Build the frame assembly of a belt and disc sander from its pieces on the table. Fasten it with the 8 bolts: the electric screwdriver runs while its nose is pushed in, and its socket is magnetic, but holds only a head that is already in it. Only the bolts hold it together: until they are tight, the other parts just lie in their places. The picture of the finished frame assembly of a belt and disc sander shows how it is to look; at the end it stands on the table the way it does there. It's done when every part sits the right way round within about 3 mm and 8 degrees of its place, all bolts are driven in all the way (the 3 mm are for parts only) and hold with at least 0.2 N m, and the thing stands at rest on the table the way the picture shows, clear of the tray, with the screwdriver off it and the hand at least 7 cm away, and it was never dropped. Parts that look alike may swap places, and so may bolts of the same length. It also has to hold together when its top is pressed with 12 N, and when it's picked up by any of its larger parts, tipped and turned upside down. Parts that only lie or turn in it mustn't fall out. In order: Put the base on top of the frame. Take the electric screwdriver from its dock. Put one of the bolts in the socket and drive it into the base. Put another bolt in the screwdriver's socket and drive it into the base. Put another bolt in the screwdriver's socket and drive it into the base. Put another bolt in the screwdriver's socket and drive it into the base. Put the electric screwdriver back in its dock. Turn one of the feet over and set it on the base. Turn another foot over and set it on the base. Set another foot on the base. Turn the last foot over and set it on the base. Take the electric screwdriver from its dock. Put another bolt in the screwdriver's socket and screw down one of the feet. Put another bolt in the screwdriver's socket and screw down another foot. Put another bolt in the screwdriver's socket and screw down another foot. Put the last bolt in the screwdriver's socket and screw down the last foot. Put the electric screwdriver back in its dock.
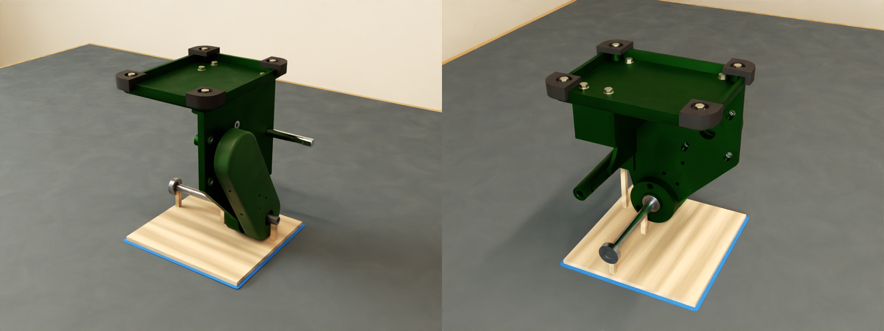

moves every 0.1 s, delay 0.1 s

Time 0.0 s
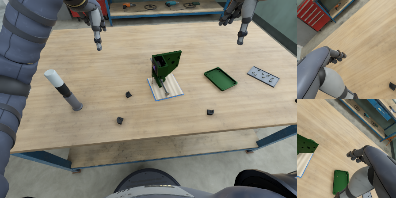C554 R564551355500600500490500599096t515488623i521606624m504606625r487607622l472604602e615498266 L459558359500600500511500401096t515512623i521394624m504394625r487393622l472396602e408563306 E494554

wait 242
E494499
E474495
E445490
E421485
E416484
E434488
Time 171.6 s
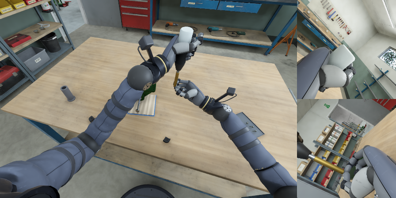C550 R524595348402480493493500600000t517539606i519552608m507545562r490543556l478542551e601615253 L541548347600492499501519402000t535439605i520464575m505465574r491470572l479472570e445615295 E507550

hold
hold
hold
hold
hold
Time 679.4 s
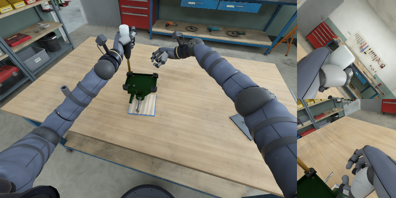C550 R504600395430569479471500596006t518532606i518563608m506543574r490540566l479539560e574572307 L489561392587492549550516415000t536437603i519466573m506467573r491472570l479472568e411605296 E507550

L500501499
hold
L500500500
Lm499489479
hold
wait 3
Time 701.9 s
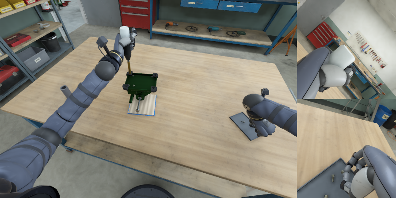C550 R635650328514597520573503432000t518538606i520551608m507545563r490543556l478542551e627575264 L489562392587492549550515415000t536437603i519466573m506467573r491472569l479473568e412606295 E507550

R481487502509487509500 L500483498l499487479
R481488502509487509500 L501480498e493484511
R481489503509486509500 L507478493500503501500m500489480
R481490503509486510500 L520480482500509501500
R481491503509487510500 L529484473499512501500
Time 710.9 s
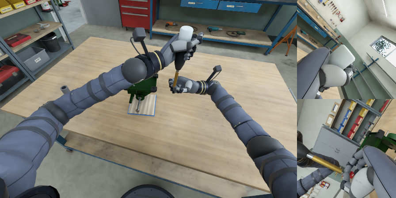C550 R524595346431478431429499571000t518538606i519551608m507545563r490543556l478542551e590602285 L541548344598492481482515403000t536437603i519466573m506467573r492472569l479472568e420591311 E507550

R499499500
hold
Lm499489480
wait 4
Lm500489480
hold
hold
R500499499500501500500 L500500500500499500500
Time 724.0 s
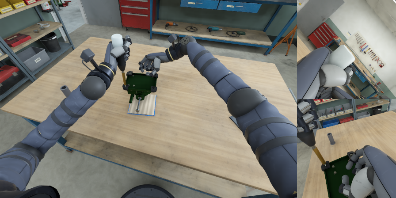C550 R494598371449569449429500570006t517532607i518562608m507543574r490540566l478539559e569573308 L486559368586492550550515415000t536436603i520466573m505467573r492472569l479472568e401608284 E507550

L502497500e498495504
Li501490480
Lr498486481
L500501499
L500502500i502490480
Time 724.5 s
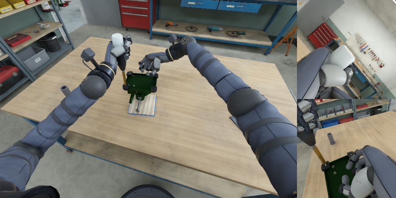C550 R494598371449569449429500570006t517532607i518562608m507543574r490540566l478539559e569573308 L486559368586492550550515415000t536436603i519466573m505467573r491472569l479472568e401607285 E507550

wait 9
Ll499487478
hold
hold
L500500499
L500502499r499486481
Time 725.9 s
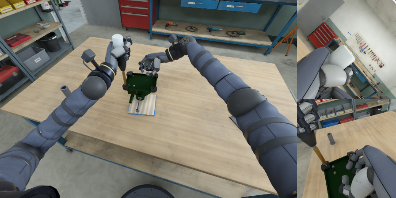C550 R494598371449569449429500570006t517532607i518562608m507543574r490540566l478539559e569573308 L486560369586492550550515415000t536436603i519466573m505467573r491472569l479472568e401608284 E507550

L501503499i503490480m501488483
L501503499
L500502499l498487479
L500500499
Li502490480m500488482
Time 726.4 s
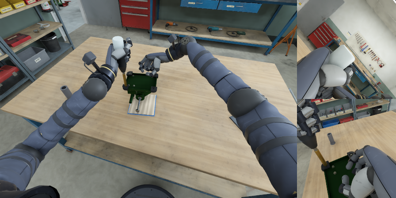C550 R494598371449569449429500570006t517532607i518562608m507543574r490540566l478539559e569573308 L486561368586492550550515415000t537436603i520466573m506467573r491472569l479472568e401609283 E507550

hold
hold
Lr498486481
hold
hold
Lm499488482
hold
hold
Ll499487478
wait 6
Lm500489482
hold
hold
hold
hold
hold
Ll498487479
hold
hold
hold
hold
hold
Lm501489482
hold
hold
hold
Lm500489482
hold
hold
hold
Ll499487478
hold
Lt498490494
Lm499489482
hold
R502499499500501500500t500497500i499503500 L500500500
R504499499499503500500 L501501500
R509501498498505499500e518502496 L502503501r499486481
R515501496498509498500 L502504501
R522501494497512498500 L502504501m500489481
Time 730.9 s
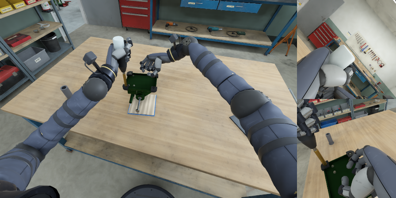C550 R496597371447569450432501573010t517529607i517565608m507543574r490540566l478539559e574574307 L487561369586492550550515415000t537436603i520466573m505467573r491472569l479472568e401609284 E507550

R526501492496515498500
R527501492496517497500 Ll498487479
R527502491496517497500 L501503500
R527503491496517497500 L500504501t497490494
R528503492495518497500
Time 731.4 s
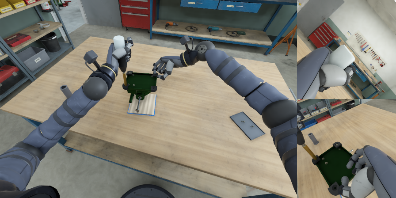C550 R511598366437569464460511591010t517529607i517565608m507543574r490540566l478539559e599575296 L487561369587493550550516415000t537436603i520466573m505467573r492472569l479472568e401608284 E507550

R528504492495518498500
R527505492496517498500e527491480
R526506492495517497500 Lt497490493
R527505493495517497500 L500503500
R527506493495517497500
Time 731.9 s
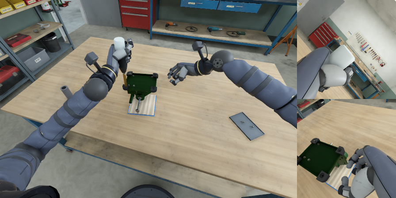C550 R524601363431570479490519598010t517529607i517565608m507543574r490540566l478539559e611573287 L487562369587493550550516415000t537436603i520466573m505467573r492472569l479472568e401609284 E507550

R526506492496518497500 L500503501
R526506492496518497500 L500504501
R526507492495517497500 Lr498486480
R525507492495517497500
R525508492495518497500
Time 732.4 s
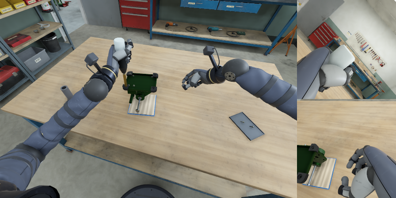C550 R540605359432573498527527592010t517529607i517565608m507543574r490540566l478539559e622570276 L487563369587493550550516415000t537436602i520466573m505467573r491472569l479472568e401609284 E507550

R526508492495518497500 Lt497490495r498486481
R525508492496517497500 L500504501
R525508492496517496500
R526509492495517496500
R526509493495517497500e505495493 Lm500488482
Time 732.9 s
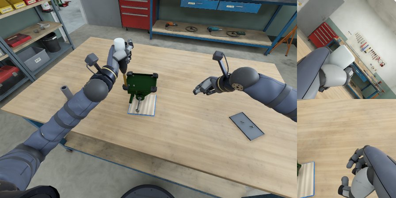C550 R553609355438577514555531577010t517529607i517565608m507543574r490540566l478539559e625570270 L487563369587493550550516415000t537436603i520466573m505467573r491472569l479472568e401609283 E507550

R525509493495517497500 L500504501
R524509493496518497500 Ll499487478
R524509493496518497500 L500504501t497489493
R524509493495517497500
R524510493495517497500 L500504501i501490480
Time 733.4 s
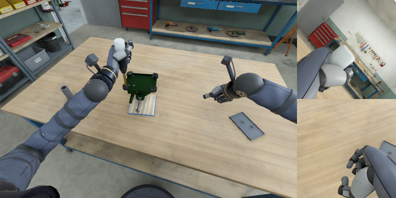C550 R570614351450582527581533549010t517529607i517565608m507543574r490540566l478539559e628569266 L487563369587493550550516415000t537436604i520466573m506467573r491472569l479472568e402610283 E507550

R524510493495518497500 L501504501
R524510493495518496500 Lt497489492
R523510493496517496500 L501504501i502490480
R523511493496517497500
R524511493495518497500e500499501
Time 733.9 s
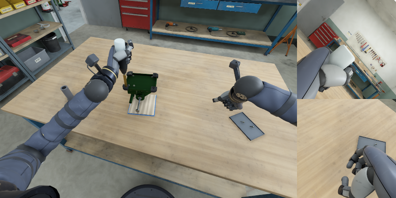C550 R583620347466587535594530516010t517529607i517565608m507543574r490540566l478539559e628570265 L487563369586493550550516415000t536436602i519466573m505467573r491472569l479472568e402610283 E507550

R524511494495518497500
R523511495496517497500 L500503501l498487479
R523512494495517497500 L499501501r499486481
R523512494495518496500 L498499500
R523512494495518496500 L498498500
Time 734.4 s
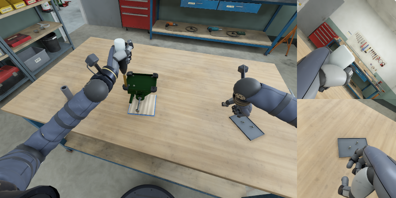C550 R596626343481591536595526485010t517529607i517565608m507543574r490540566l478539559e627571266 L487563369587493550550516415000t536435602i519466573m505467573r491472569l479472568e402610283 E507550

R523512494496517497500 L498499499
R523512494496517497500 L498499499
R523512493496518497500
R523513494496518497500
R523513495495517497500e495502507 Lt497490494
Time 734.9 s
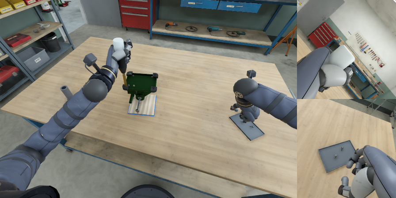C550 R611633339500595531584517449010t517529607i517565608m507543574r490540566l478539559e625575268 L486562368586492550550515415000t536435602i519466573m505467573r492472569l479472568e402610282 E507550

R523513495495517497500
R522513494496518497500
R522514493496518497500
R522514495496517496500
R522514495496517496500
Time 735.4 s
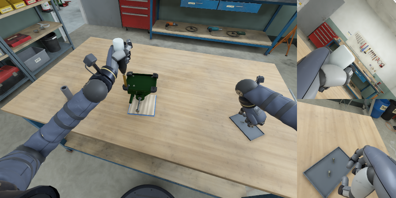C550 R624641336514597520562507422010t517529607i517565608m507543574r490540566l478539559e621578272 L486563368586492550550515415000t536436603i519466573m505467573r492472569l479472568e402610282 E507550

R520515495496516497500 Li503490480
R517517496497514498500
R512517497498510498500 Lt498490494
R505515499 Lr498486482l499487478
R501511500 Li502490480
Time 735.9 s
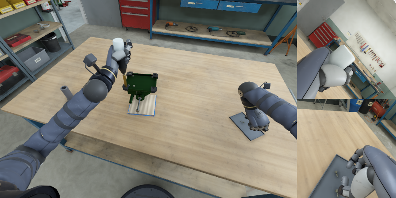C550 R633650333522597510542500409010t517529607i517565608m507543574r490540566l478539559e616581276 L486563368586492550550515415000t536436603i520466573m505467573r492472569l479472568e402610282 E507550

R500505499
R500501499500500500500 Lt497490493
hold
hold
hold
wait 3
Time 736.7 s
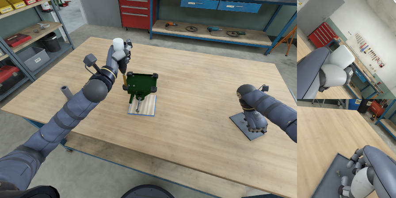C550 R634653333522597510542500409010t517529607i517565608m507543574r490540566l478539559e615583277 L486563368586492550550515415000t537436603i520466573m505467573r491472569l479472568e402610282 E507550

hold
hold
Ll498487479
hold
Lt497491495
hold
hold
hold
hold
hold
Lt497490494
hold
hold
hold
hold
hold
hold
hold
Ll499487478
hold
hold
hold
Lt497490493
hold
hold
hold
hold
Lr499486481
hold
hold
Lt497491495
hold
Ll499487479
Ll498487479
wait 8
Lr498486481
hold
hold
hold
hold
hold
hold
hold
Lt498490494
hold
Lr498486482l499487478
hold
hold
R501501501 Lt497490493
R502504501500501500500
R504507502500502500500
R506509503500503500500
R505509503
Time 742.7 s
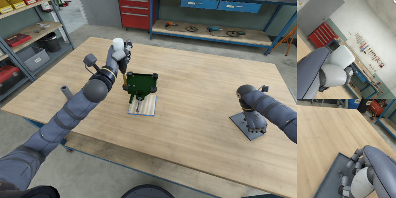C550 R635655334522597509540499408010t517529607i517565608m507543574r490540566l478539559e613584279 L486563368586492550550515415000t537435602i520466573m505467573r491472569l479472568e402610282 E507550

R502509502
R501507500
R500504499 Lr499486482
R500502500
hold
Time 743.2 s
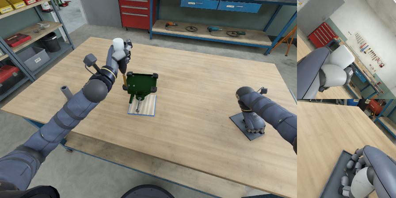C550 R636659335522597509539500408010t518529606i517565608m507543574r490540566l478539559e611585280 L486563368586492550550515415000t537435602i520466573m505467573r491472569l479472568e402610282 E507550

Lt497491495
R500501499500501500500t500501500i500499500 Ll498487479
Rt500505500i501495500
R500501499500500500500
Ri501495500
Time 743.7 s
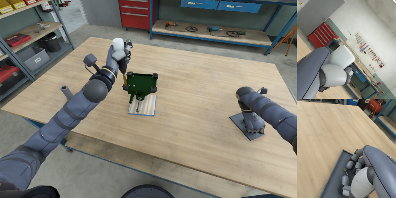C550 R636659335522597509538500408005t518532606i518562608m507543574r490540566l478539559e611585280 L486563368586492550550515415000t537436603i520466573m505467573r491472569l479472568e402610282 E507550

Ri500495500 Lr498486481
Ri500495500 Lt497490494i501490480
Rt500501500i500495500
Rt500502500i501495500
R500500500t500503500i501496500 Lt497490494i502490480
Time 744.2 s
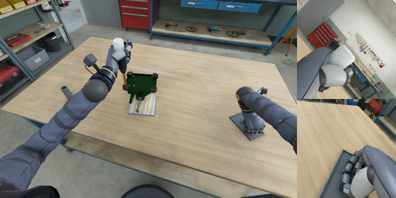C550 R636659335522597509538500408000t518535606i519555608m507543574r490540566l478539559e611585280 L486563368586492550550515415000t536436603i519466573m505467573r491472569l479472568e402610282 E507550

Rt500503500i501496500
Rt500503500
R500499500t500503500
R500497499t500500499i500499499
R500493499t500502498i500497497m500500498r500500498l501500498
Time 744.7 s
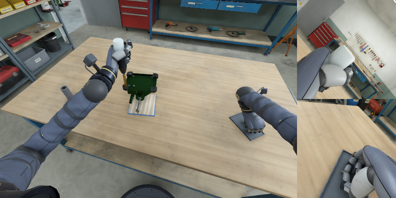C550 R636658335522597509538500408000t518538606i520552608m507543574r490540566l478539559e611585280 L486563368586492550550515415000t536436603i519466573m505467573r491472569l479472568e402610282 E507550

R500490500i500496497m500500497r500500497 Lt497490493
R500488501t501505498i501495497m500500497l501500497e506492500
R500488500i501494497m500500497r500500497 Ll499487478
R500492500t500507498m500500497r500500497l500500498
R500497500t500507497i501493496m500500497l500500498
